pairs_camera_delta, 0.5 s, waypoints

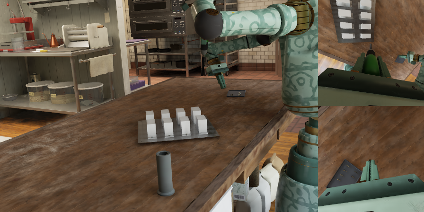R 340 -105 1930, 30 94 -15, -85 20 -49, 2. L 178 -264 1441, 0 86 52, 13 -51 85, 34. Base. Camera 476, -7 -97 -25

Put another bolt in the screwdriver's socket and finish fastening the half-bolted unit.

R: position x=-47 y=+10 z=-58 rotation rx=-8.6 ry=+20.3 rz=+1.4 grip=-2 | L: position x=+42 y=+4 z=+113 rotation rx=+9.5 ry=+5.0 rz=+2.6 grip=-33 | base forward=+0 left=+0 turn_left=+0.0
